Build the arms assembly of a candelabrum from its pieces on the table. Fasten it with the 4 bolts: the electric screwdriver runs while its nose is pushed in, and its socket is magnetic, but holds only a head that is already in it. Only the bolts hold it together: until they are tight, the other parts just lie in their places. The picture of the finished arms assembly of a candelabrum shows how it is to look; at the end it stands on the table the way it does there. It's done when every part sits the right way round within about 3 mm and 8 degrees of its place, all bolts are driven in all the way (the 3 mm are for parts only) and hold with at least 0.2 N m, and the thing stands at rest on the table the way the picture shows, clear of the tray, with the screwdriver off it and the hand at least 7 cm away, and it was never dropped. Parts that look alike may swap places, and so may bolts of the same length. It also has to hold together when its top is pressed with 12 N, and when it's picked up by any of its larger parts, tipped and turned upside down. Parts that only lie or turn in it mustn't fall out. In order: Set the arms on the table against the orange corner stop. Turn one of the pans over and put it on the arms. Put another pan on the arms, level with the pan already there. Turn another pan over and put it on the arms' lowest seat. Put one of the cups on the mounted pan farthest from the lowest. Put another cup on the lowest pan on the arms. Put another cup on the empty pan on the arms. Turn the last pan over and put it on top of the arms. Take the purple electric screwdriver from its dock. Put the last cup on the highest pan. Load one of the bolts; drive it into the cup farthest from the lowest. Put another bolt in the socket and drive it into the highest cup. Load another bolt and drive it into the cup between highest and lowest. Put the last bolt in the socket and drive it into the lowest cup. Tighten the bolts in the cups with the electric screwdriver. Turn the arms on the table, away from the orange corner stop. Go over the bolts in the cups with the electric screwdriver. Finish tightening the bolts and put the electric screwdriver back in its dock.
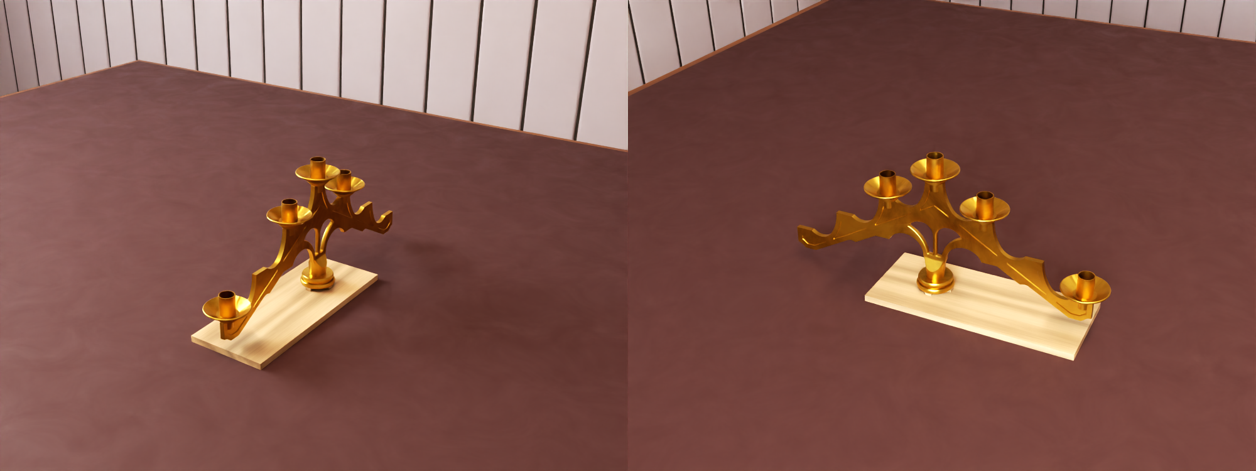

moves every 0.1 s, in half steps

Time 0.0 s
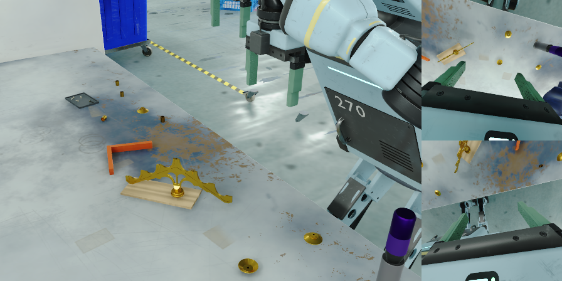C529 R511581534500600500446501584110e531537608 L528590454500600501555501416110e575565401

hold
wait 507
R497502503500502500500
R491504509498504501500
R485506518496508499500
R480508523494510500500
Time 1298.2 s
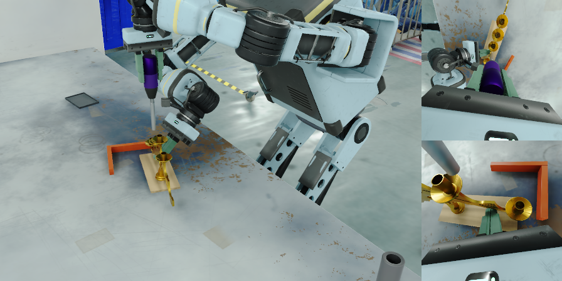C529 R462670526441569459444501583000e459639618 L462609521501600499408501461036e527572486

L504484473
hold
L499498496
hold
hold
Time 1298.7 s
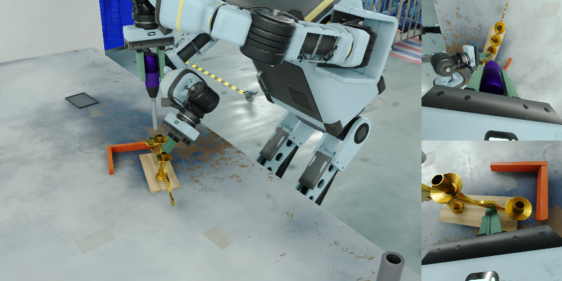C529 R462670526441569459444501583000e459639618 L463607518502600499408501461036e528571484

hold
hold
hold
hold
hold
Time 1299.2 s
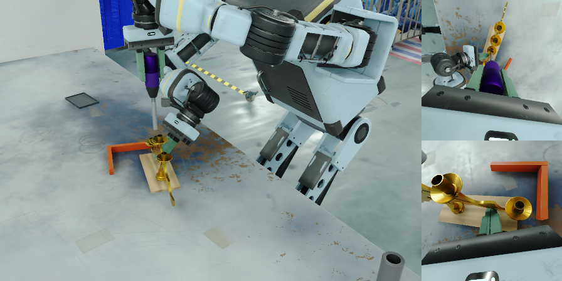C529 R462670526441569459444501583000e459639618 L463607518502600499408501461036e528571484

hold
hold
hold
hold
hold
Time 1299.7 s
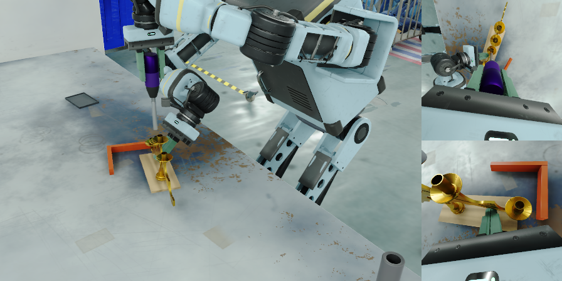C529 R462670526441569459444501583000e459639618 L463607518502600499408501461036e528571484

hold
hold
hold
hold
hold
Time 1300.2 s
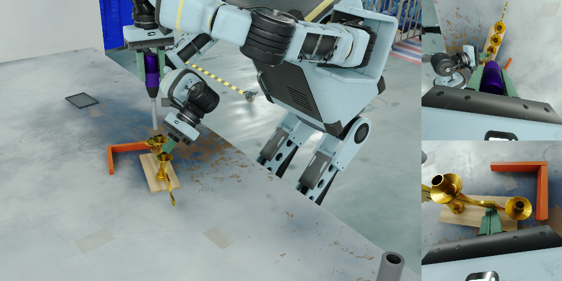C529 R462670526441569459444501583000e459639618 L463607518502600499408501461036e528571484

hold
hold
hold
hold
hold
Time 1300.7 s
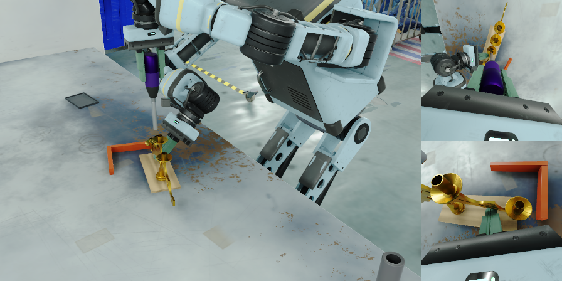C529 R462670526441569459444501583000e459639618 L463607518502600499408501461036e528571484

hold
hold
hold
hold
hold
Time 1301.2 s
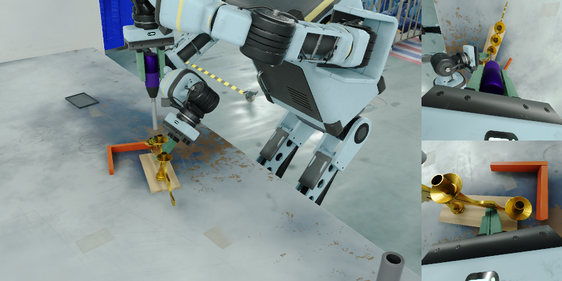C529 R462670526441569459444501583000e459639618 L463607518502600499408501461036e528571484

hold
hold
hold
hold
hold
